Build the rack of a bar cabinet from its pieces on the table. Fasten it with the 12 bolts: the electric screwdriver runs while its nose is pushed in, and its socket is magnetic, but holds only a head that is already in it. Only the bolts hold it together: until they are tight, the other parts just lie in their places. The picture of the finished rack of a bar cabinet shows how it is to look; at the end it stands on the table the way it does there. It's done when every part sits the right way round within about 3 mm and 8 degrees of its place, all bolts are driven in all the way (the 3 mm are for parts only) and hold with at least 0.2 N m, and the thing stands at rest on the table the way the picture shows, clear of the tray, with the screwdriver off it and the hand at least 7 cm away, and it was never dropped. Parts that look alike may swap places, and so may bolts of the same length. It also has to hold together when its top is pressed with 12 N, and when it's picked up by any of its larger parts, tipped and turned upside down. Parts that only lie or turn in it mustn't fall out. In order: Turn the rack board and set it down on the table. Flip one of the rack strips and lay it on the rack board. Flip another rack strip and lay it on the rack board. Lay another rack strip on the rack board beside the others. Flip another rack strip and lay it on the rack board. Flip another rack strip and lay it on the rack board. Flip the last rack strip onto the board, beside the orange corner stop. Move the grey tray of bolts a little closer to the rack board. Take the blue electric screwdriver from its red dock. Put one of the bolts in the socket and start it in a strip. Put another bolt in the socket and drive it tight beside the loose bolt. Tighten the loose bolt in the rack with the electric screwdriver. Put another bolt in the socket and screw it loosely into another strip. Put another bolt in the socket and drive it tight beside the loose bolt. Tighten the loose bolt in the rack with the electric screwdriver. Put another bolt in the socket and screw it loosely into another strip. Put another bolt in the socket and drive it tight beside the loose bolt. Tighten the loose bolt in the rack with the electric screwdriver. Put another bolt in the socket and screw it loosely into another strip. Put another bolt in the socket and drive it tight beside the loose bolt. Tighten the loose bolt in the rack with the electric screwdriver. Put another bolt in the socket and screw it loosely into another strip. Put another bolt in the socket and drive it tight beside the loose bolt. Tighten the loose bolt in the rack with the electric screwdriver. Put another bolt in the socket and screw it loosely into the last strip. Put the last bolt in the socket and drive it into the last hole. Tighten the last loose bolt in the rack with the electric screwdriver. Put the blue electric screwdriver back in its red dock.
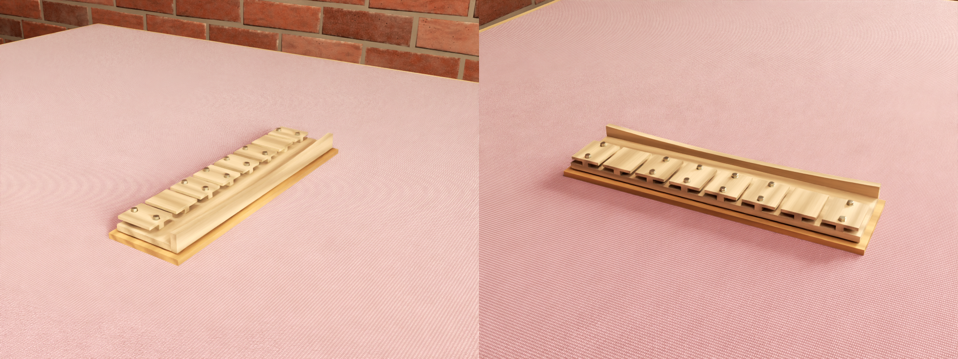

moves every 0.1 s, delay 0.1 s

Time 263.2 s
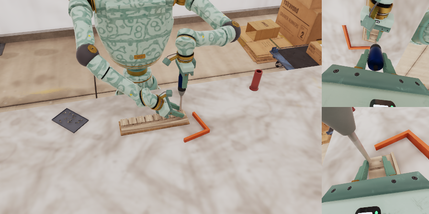C543 R525727484579558517521500402040e426649489 L524686487499600501478498597037e577647533

L500503500
L500503500
hold
hold
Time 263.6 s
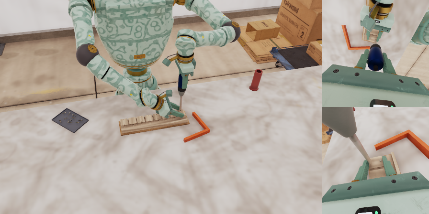C543 R525727484579558517521500402040e426649489 L524687487499600502478498597037e577647533

hold
L500503500
hold
hold
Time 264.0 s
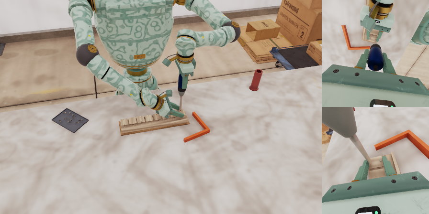C543 R525727484579558517521500402040e426649489 L524687487499600502478498597037e577647533

hold
hold
hold
L500503500
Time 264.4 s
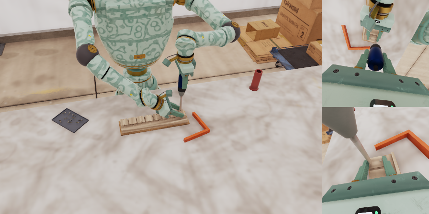C543 R525727484579558517521500402040e426649489 L524687487499600502478498597037e577647533

hold
hold
hold
hold
